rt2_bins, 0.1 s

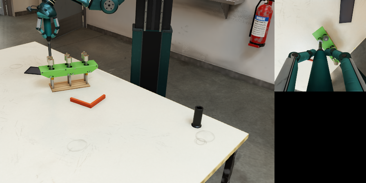R 176 -538 1071, 0 0 -100, -76 66 0, 26, tips 0 -22 152, 19 11 152, -17 10 152. Base. Camera 1713 -118 1572, -89 2 -46, 0 100 5

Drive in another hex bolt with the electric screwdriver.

0 129 129 126 128 128 128 237 128 128 127 128 128 128 128 128 128 128 128 128
